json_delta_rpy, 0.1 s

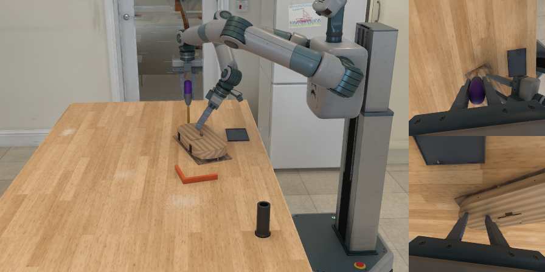R 600 -61 837, 52 -9 -85, 17 99 0, 50. L 648 -113 949, 0 1 -100, -100 0 0, 34. Base. Camera 645 1947 1562, -3 -93 -36, -100 4 -1

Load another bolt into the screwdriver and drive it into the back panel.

{"left": {"position": {"x": -0.3, "y": 1.1, "z": -0.1}, "grip": 0.19}}
